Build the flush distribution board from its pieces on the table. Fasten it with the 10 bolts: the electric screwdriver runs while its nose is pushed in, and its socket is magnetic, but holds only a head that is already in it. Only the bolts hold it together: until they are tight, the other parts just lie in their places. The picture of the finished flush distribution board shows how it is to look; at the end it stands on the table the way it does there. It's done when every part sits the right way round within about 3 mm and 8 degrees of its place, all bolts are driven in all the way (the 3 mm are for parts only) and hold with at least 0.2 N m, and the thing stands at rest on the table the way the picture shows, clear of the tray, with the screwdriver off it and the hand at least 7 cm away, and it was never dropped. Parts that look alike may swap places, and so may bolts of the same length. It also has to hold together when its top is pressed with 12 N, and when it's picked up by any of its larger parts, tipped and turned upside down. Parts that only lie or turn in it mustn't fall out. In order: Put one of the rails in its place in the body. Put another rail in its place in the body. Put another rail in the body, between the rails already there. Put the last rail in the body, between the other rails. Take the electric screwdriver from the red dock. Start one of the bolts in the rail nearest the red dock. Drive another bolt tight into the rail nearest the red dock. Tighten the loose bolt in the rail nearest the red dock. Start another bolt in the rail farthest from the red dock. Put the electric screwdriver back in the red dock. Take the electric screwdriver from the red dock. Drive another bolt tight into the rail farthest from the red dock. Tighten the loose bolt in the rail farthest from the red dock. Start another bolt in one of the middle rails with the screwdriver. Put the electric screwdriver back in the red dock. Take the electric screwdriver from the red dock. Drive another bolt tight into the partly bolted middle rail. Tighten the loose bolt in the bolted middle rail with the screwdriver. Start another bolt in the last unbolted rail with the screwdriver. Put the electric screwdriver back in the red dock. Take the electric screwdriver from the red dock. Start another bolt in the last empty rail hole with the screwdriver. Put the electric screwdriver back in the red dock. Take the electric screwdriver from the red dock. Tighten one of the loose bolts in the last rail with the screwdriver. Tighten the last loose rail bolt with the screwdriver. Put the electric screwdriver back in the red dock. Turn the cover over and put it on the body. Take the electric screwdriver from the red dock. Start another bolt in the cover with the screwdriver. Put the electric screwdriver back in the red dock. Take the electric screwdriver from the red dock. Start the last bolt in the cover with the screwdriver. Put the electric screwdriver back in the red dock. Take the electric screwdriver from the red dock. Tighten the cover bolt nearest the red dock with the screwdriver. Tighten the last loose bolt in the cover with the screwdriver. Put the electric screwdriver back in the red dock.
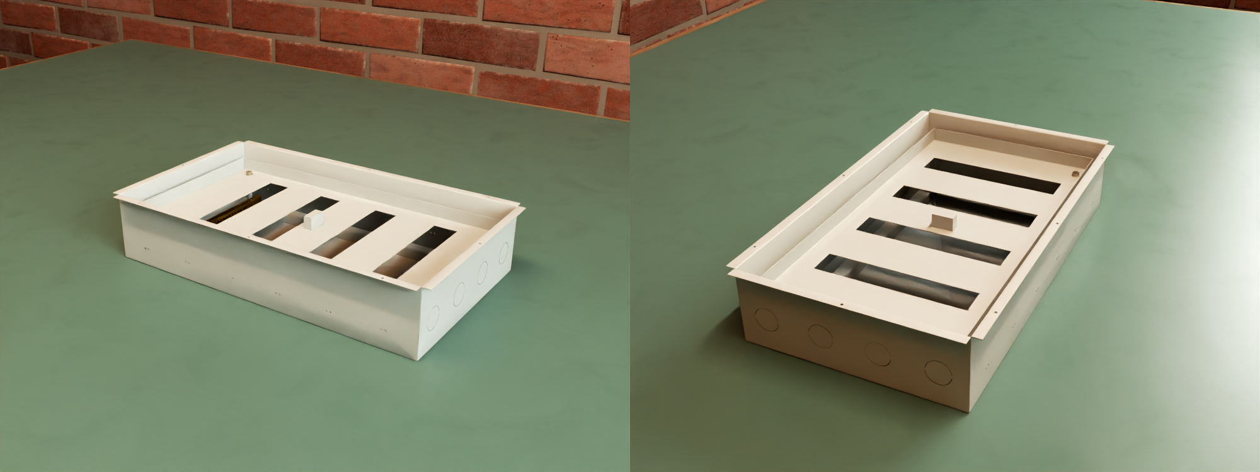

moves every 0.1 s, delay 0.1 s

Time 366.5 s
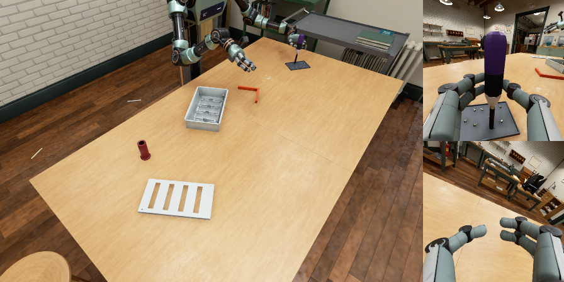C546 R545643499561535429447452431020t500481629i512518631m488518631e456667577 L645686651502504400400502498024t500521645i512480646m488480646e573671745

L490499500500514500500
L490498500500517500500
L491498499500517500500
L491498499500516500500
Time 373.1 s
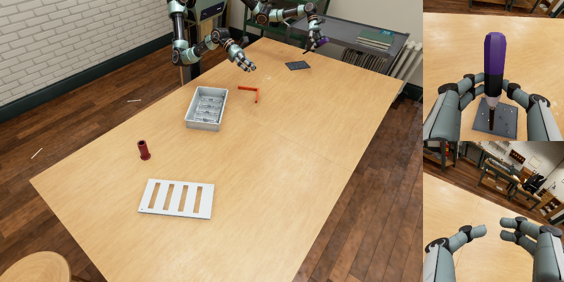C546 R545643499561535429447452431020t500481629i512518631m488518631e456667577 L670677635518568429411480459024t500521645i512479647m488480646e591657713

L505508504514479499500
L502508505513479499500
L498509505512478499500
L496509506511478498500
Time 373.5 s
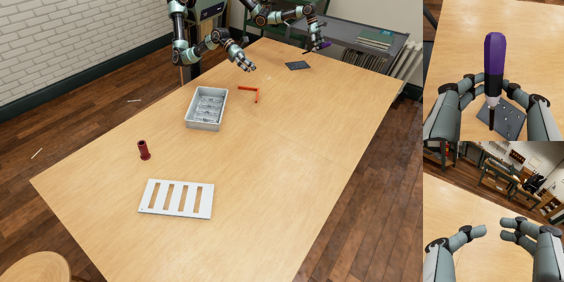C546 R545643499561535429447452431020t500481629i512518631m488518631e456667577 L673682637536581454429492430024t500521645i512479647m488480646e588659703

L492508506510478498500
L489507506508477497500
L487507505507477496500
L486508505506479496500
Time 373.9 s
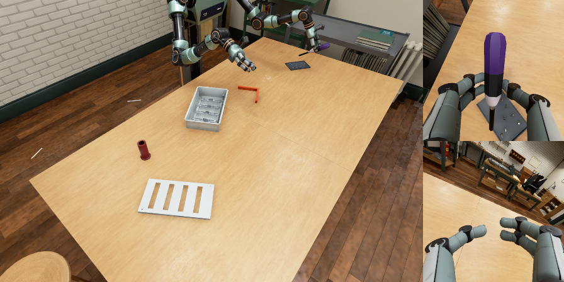C546 R545643499561535429447452431020t500481629i512518631m488518631e456667577 L671686639550584481457505410024t500521645i512479647m488480646e581662694

L488509504504484497500
L491510502502489497500
L494509502501493498500
L497508501
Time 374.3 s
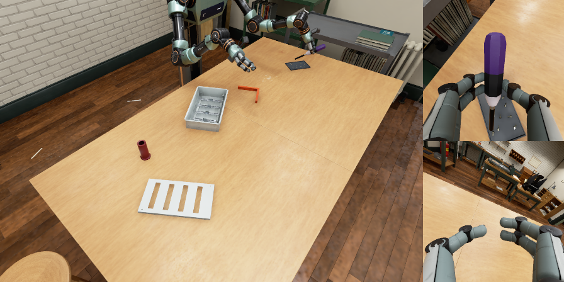C546 R545643499561535429447452431020t500481629i512518631m488518631e456667577 L667690641557582500482512402024t500521645i512479647m488480646e575665688

L499504501500499500500i500519493
hold
hold
hold
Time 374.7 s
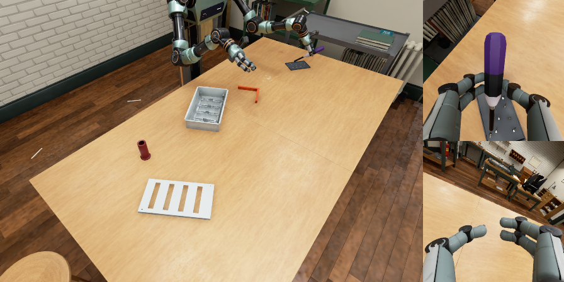C546 R545643499561535429447452431020t500481629i512518631m488518631e456667577 L666693641557582502485513402024t500521645i512479647m488480646e574665688

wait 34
L496500502500500499500
L492502503500500498500
L490505504
L489505504500500498500
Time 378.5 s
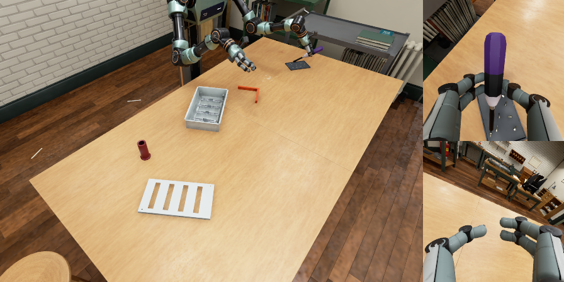C546 R545643499561535429447452431020t500481629i512518631m488518631e456667577 L664694642558581502485513402024t500521645i512479647m488480646e572667689

L492504503
L496503501
hold
hold
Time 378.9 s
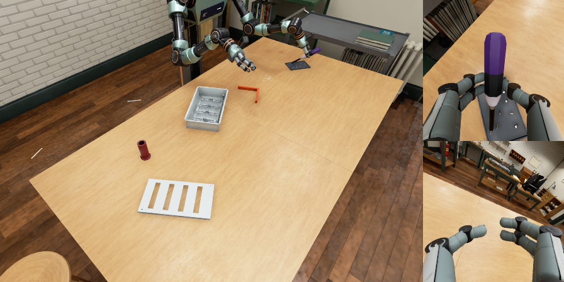C546 R545643499561535429447452431020t500481629i512518631m488518631e456667577 L662697642559580502485513402024t500521645i512479647m488480646e569670690

L499498502
Li500519492
hold
hold
Li500519493
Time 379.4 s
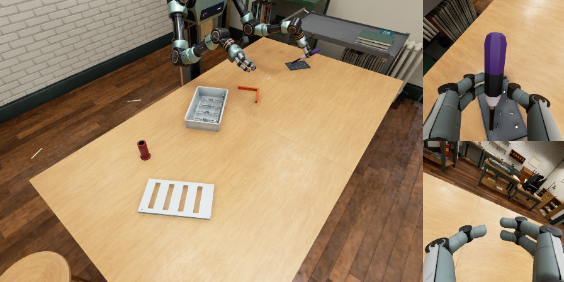C546 R545643499561535429447452431020t500481629i512518631m488518631e456667577 L662697642559581502485513402024t500521645i512480646m488480646e568670690

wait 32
L499498500
hold
hold
hold
hold
hold
Lm500517494
hold
hold
hold
hold
hold
hold
hold
hold
hold
hold
hold
hold
hold
hold
hold
hold
hold
hold
hold
hold
hold
hold
hold
hold
hold
hold
hold
hold
hold
Li500519492
hold
hold
hold
hold
hold
hold
L498497501499500501500
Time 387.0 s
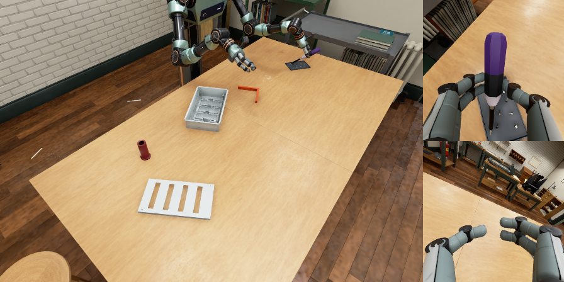C546 R545643499561535429447452431020t500481629i512518631m488518631e456667577 L662697642559581502485513402024t500521645i512480646m488480646e569670690

L497497501
L497498502
L495499502
L494499502
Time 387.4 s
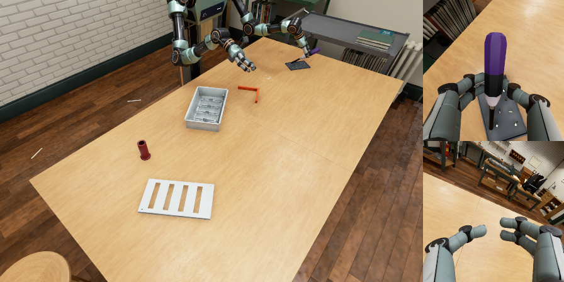C546 R545643499561535429447452431020t500481629i512518631m488518631e456667577 L661697642558581501485512402024t500521645i512480646m488480646e568670690

L494499502
L493498503
L493498503
L493498503
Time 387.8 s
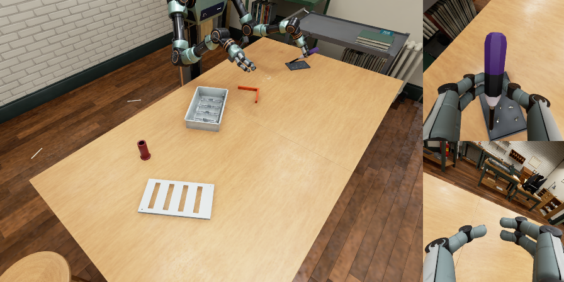C546 R545643499561535429447452431020t500481629i512518631m488518631e456667577 L659697643559581501485512402024t500521645i512480646m488480646e566672691

L493498502
L493498501
L494498500
L494499500
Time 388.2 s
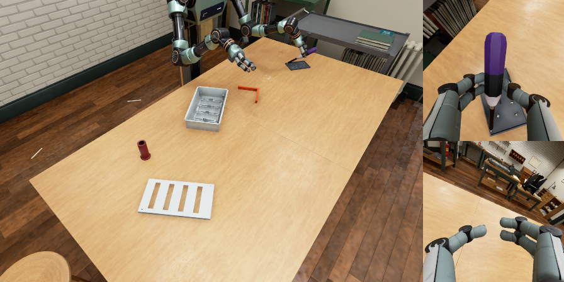C546 R545643499561535429447452431020t500481629i512518631m488518631e456667577 L656697643558581501485512402024t500521645i512480646m488480646e564673691

hold
hold
L499498501
hold
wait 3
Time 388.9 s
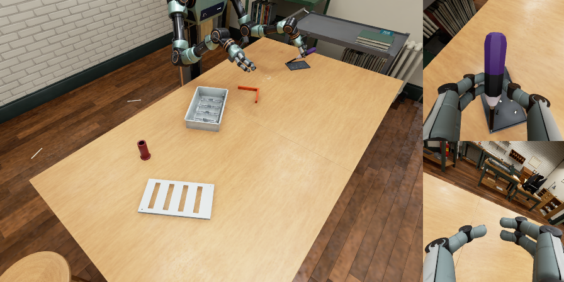C546 R545643499561535429447452431020t500481629i512518631m488518631e456667577 L655697643558581501485512402024t500521645i512480646m488480646e563674691

hold
hold
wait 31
L500499500501500501500
L501500500501500502500
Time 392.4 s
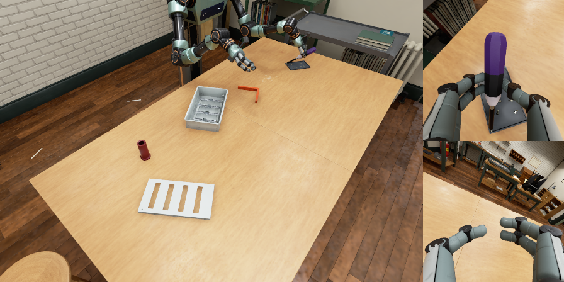C546 R545643499561535429447452431020t500481629i512518631m488518631e456667577 L655697643558581501485512402024t500521645i512480646m488480646e563674691

L502502500501500504500
L502503501500500506500
L503503501497502507500
L503503502494505508500m500518493
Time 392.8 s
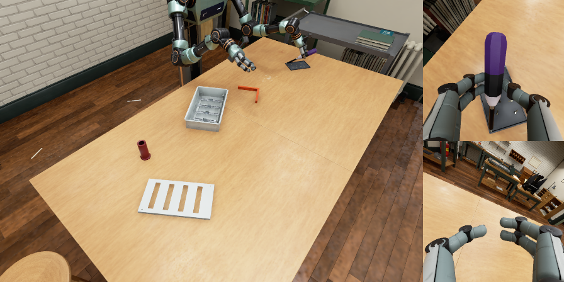C546 R545643499561535429447452431020t500481629i512518631m488518631e456667577 L656698643554584502484513402024t500521645i512480646m488480646e567671690

L503503503491506508500
L502502503489507507500
L500501503488508505500i500519493
L499499503487508504500
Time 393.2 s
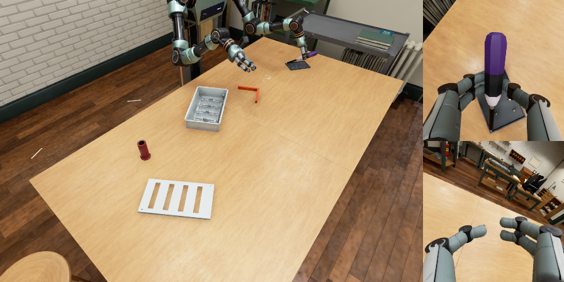C546 R545643499561535429447452431020t500481629i512518631m488518631e456667577 L658701643543589488475499403024t500521645i512480646m488480646e572671697

L499499503486507504500
L499499503486507504500
L499499503487507503500
L499499503487508503500
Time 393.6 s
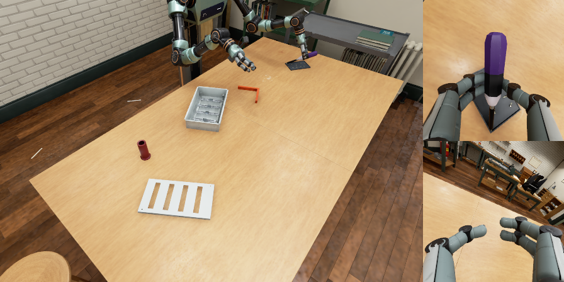C546 R545643499561535429447452431020t500481629i512518631m488518631e456667577 L658701643535587465465478409024t500521645i512480646m488480646e576672708

L499499503487508503500
L499500503487507503500
L499500503486507503500
L499500503486507503500
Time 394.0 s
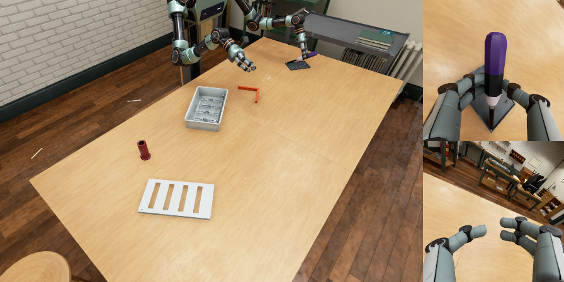C546 R545643499561535429447452431020t500481629i512518631m488518631e456667577 L658701644526580446457459419024t500521645i512480646m488480646e579671719

L499500502487507503500
L499500502487507503500
L499500502486508503500
L500500503486508503500
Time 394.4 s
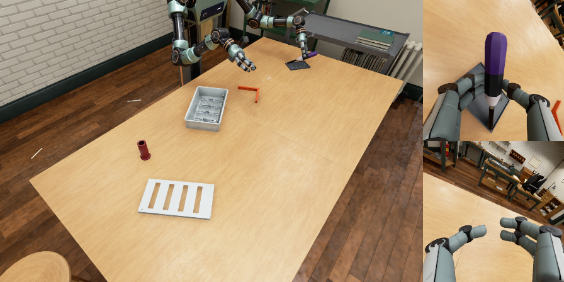C546 R545643499561535429447452431020t500481629i512518631m488518631e456667577 L658701644516568429451443434024t500521645i512479646m488480646e581669726

L500499503487507503500
L500499502487507503500
L500500502487507503500
L500499502487507502500
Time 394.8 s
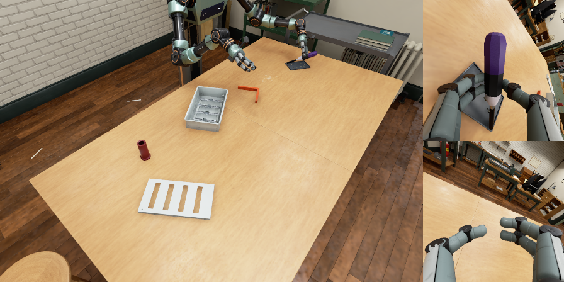C546 R545643499561535429447452431020t500481629i512518631m488518631e456667577 L658701645504553415448428453024t500521645i512479646m488480646e583667727

L500499501488506502500
L500499501491505502500
L499498501495503501500
L498498500
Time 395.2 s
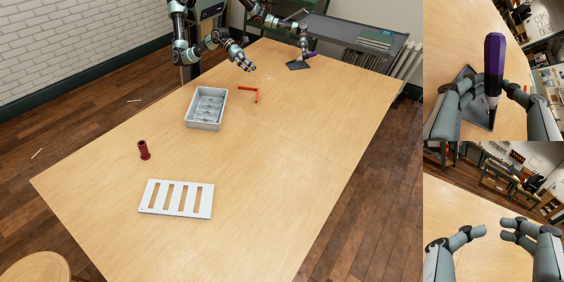C546 R545643499561535429447452431020t500481629i512518631m488518631e456667577 L658701645494537407448420471024t500521645i512479646m488480646e587663724

L498498500
hold
hold
hold
